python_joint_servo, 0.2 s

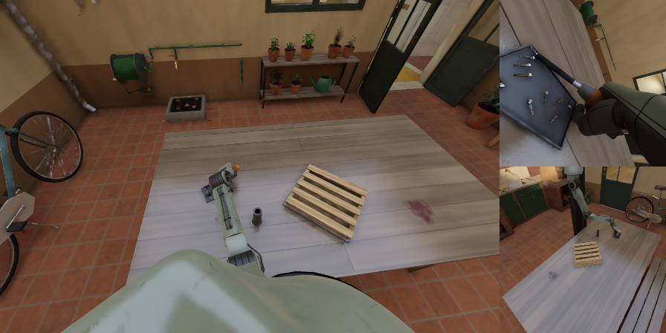R joints -68 19 78 -24 -56 -5, 401 573 14, 45 -12 -88, 33 94 4, 0, tips 44 75 124, 27 48 79, 7 47 78, -13 44 71. Torso joints 629. Base. Head 50 50. Camera 80 59 845, 41 49 -77, 76 -64 0
arm.servo_j([-1.191, 0.340, 1.363, -0.423, -0.985, -0.094])
arm.gripper.move(0.000)
arm.move_thumb(0.044, 0.075, 0.124)
arm.move_index(0.027, 0.048, 0.079)
arm.move_middle(0.007, 0.047, 0.078)
arm.move_ring(-0.013, 0.044, 0.071)
torso.move(0.629)
base.move(0.000, 0.000, 0.000)
head.move(0.871, 0.872)

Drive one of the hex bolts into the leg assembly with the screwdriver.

arm.servo_j([-1.201, 0.373, 1.342, -0.427, -1.080, -0.088])
arm.move_thumb(0.043, 0.078, 0.122)
arm.move_index(0.028, 0.054, 0.070)
arm.move_middle(0.006, 0.056, 0.072)
arm.move_ring(-0.013, 0.052, 0.064)
head.move(0.868, 0.873)
